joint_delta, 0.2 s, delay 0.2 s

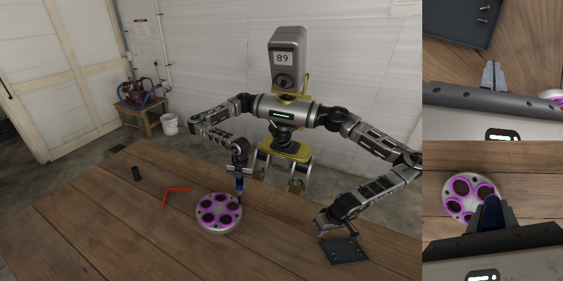R joints 83 27 -86 105 84 -92 63, 406 -64 174, 1 0 -100, -25 97 0, 33. L joints 56 68 -75 106 84 -70 -98, 390 283 62, -1 -22 -98, 72 -68 15, 2. Torso joints 409. Base. Camera 1021 246 854, -68 -50 -54, -55 83 -7

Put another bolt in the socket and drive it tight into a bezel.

R496497498495498502498490 L477451532474559532860498 B500500500
